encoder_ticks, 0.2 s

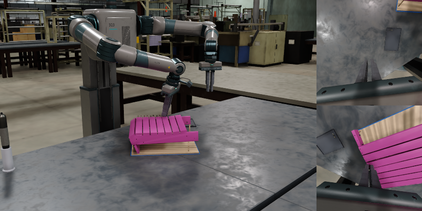R joints 77 15 -100 84 93 -84 -134, 548 -33 118, -27 -6 -96, 38 -92 -5, 6. L joints 82 65 -99 116 79 -76 24, 505 379 180, 0 0 -100, -48 -88 0, 12. Torso joints 804. Base. Camera 1766 -1172 582, -72 65 -24, 67 74 -1
2926,2214,906,2999,3101,1095,528,6,2980,2793,918,3368,2952,1179,2316,12,804,0,0,2048

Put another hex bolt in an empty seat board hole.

2923,2215,905,2999,3097,1098,527,0,2980,2793,918,3369,2952,1179,2316,12,804,0,0,2048
